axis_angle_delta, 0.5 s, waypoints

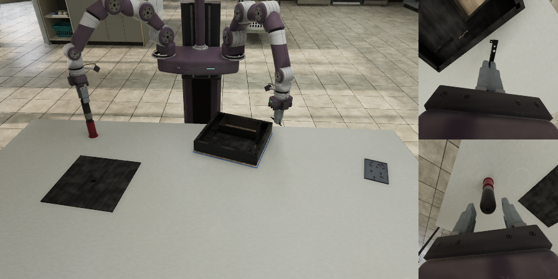R 369 -530 220, 0 0 -100, 74 67 0, 56. L 421 397 157, 0 0 -100, -43 90 0, 2. Base. Camera 1647 147 877, -82 -5 -56, -6 100 0

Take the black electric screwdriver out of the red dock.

right position: 0.1 0.0 -6.4; rotation: -0.74 -0.67 -0.07 0.2
left gripper: 0.4
base: 0.0 0.0 0.0
